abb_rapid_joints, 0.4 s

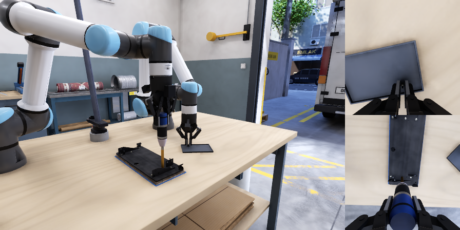R joints 29 22 83 105 89 27, 546 14 216, -1 2 -100, -4 100 2, 35. L joints 0 4 140 144 90 129, 420 288 30, 0 0 -100, -78 -63 0, 6. Camera 1067 -408 379, -72 66 -22, 67 74 0
T_ROB_R: MoveAbsJ [29.4,21.8,83.3,105.1,88.8,27.0], vmax, fine, tool0;
T_ROB_R: g_MoveTo 35.3;
T_ROB_L: MoveAbsJ [-0.3,3.8,139.9,143.6,90.0,128.7], vmax, fine, tool0;
T_ROB_L: g_MoveTo 6.4;

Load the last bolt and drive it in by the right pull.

T_ROB_R: MoveAbsJ [29.4,21.7,83.2,105.0,88.8,27.0], vmax, fine, tool0;
T_ROB_R: g_MoveTo 25.5;
T_ROB_L: MoveAbsJ [0.7,4.9,138.3,143.1,90.0,129.7], vmax, fine, tool0;
T_ROB_L: g_MoveTo 7.0;
